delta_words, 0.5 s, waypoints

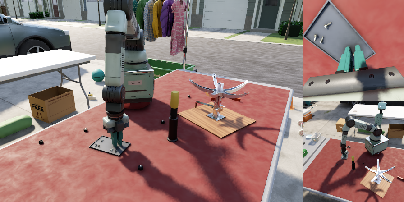R -140 528 777, 0 100 0, 82 0 57, 12. Camera 548, 0 40 92, 100 -1 0

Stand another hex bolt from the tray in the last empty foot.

R down 5 near 1 close 12
